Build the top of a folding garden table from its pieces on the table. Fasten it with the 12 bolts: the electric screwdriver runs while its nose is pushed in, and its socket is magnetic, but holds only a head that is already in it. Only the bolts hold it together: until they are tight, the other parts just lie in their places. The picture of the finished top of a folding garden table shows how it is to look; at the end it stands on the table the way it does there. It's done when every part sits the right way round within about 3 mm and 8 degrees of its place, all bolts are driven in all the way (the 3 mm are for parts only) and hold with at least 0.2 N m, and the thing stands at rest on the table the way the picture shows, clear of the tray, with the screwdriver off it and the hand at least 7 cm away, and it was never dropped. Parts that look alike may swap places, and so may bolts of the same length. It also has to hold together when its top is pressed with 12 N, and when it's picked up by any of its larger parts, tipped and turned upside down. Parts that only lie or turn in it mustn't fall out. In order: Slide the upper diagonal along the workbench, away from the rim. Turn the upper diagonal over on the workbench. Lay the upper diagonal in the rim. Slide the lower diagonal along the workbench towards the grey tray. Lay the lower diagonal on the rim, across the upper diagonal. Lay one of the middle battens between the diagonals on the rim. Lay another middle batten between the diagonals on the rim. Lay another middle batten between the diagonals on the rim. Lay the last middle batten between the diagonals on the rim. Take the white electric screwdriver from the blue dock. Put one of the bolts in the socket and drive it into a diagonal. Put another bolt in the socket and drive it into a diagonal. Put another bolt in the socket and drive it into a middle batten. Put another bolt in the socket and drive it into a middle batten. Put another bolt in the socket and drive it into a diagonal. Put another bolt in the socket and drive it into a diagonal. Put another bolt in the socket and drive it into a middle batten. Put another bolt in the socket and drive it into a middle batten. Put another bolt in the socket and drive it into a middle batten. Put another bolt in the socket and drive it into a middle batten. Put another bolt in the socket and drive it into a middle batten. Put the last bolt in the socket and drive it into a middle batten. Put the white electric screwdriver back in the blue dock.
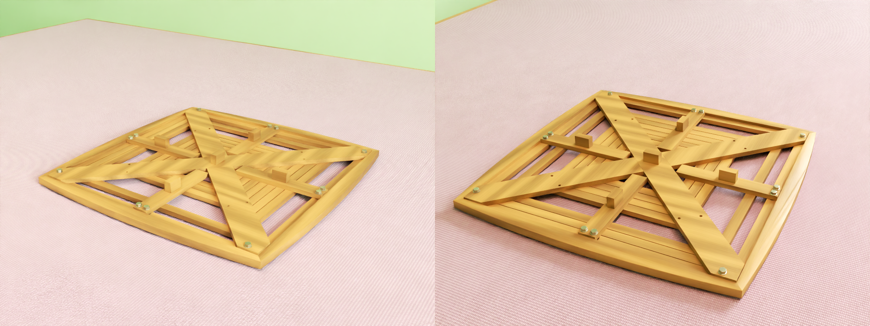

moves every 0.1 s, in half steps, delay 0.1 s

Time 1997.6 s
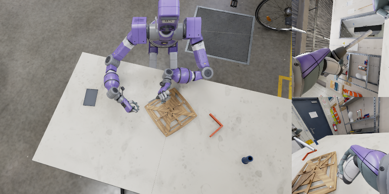C566 R474892403580559513517499401000t518540605i520553607m507545563r490543556e423877493 L522853395533526409563565541000t535436602i520462566m505463566r490465560e595871459

Lr500492494
hold
Lm500492494
hold
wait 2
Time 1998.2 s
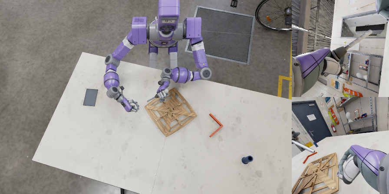C566 R474891403581557513515500401000t518540605i520553607m507545563r490543556e423877494 L522853395533525409563566541000t535436602i520461567m505462566r491465560e595872459

Li501492492
hold
L500500500501500503500
hold
hold
Lr499492494
hold
Lm501492494
Li501492491
hold
Lm500492494
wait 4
L497500501500502500500m499492494
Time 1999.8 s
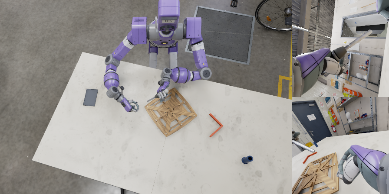C566 R474891403581557513515500401000t518540605i520553607m507545563r490543556e423877494 L522853395533526409562566541000t535436602i520461567m506462566r490465560e594872459

L491504500493508497500
L483508499485516495500e519494502
L476510495478522494500
L471508495476526495500
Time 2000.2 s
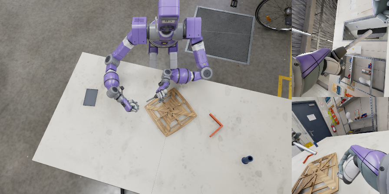C566 R474891403581557513515500401000t518540605i520553607m507545563r490543556e423877494 L519854395526518405567567531000t535436602i520461567m505462567r490465560e596871459

L469512494474528494500
L469512494473528496500m500493493
L470514493472528498500
L469514494474526499500e499496497
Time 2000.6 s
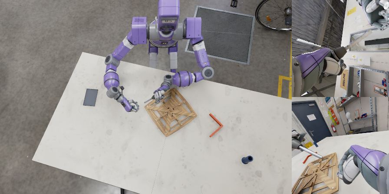C566 R474891403581557513515500401000t518540605i520553607m507545563r490543556e423877494 L511855393506495400573568501000t535436602i520461567m505462566r490465560e600872461

L466518493480522499500
L465520494487516500500
L468526493494508499500
L476522495
